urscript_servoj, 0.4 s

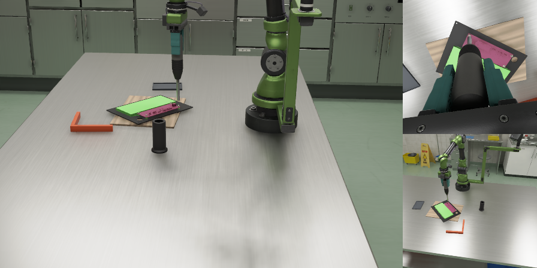R joints 5 0 -11 111 -23 82 -32, 314 -90 221, -1 1 -100, 14 99 1, 38. Camera 156 1829 712, 4 -92 -38, -100 -4 1
servoj([0.0902, 0.0028, -0.1907, 1.9418, -0.4061, 1.4273, -0.5505])
rq_move(153)

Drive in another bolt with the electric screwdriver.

servoj([0.0908, 0.0125, -0.1906, 1.9722, -0.3853, 1.3762, -0.5326])
rq_move(178)
